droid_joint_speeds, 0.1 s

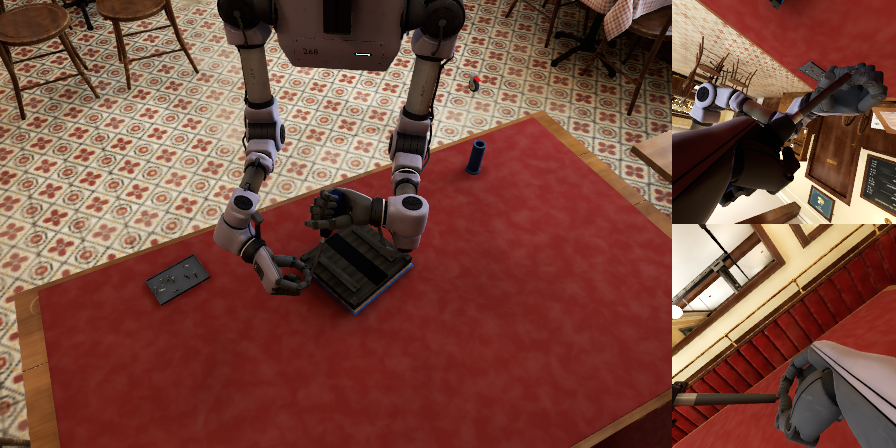R joints 4 -5 97 63 -62 11, 505 -21 205, -7 96 -28, 100 8 0, 0, tips 15 40 108, 21 50 109, 5 43 71, -11 40 63, -27 38 57. L joints 7 -6 91 -95 89 -30, 452 -32 362, 48 -78 39, 62 62 47, 0, tips 35 -63 104, 21 -37 68, 5 -37 68, -11 -32 65, -25 -30 62. Torso joints 546. Base. Camera 1161 96 1205, -63 -6 -77, -9 100 0

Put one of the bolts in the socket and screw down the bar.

[0.00, 0.00, 0.00, 0.00, 0.00, 0.00, 1.00, 0.000, 0.000, 0.000, 0.000, 0.000, 0.000, 0.000, 0.000, 0.000, 0.000, 0.000, 0.000, 0.000, 0.000, 0.000, 0.00, 0.00, 0.00, 0.00, 0.00, 0.00, 1.00, 0.000, 0.000, 0.000, 0.000, 0.000, 0.000, 0.000, 0.000, 0.000, 0.000, 0.000, 0.000, 0.000, 0.000, 0.000, 0.000, 0.000, 0.000, 0.00]
